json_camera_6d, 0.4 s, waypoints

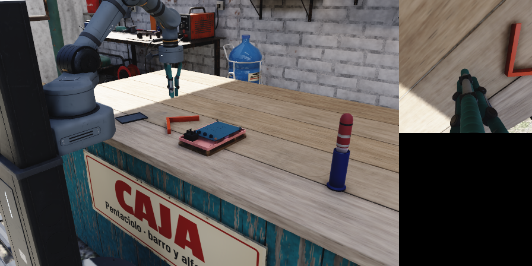R -112 -167 1446, 2 92 38, 74 25 -63, 12. Base. Camera 1242, -2 -92 -38
{"arm": {"position": [-0.112, -0.167, 1.446], "rotation": [0.677, -0.297, 0.673, 0.736, 0.246, -0.631], "gripper": 0.012}, "base": [0.000, 0.000, 0.000]}

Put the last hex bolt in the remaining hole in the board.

{"arm": {"position": [-0.112, -0.170, 1.444], "rotation": [0.677, -0.294, 0.674, 0.736, 0.246, -0.631], "gripper": 0.007}, "base": [0.000, 0.000, 0.000]}
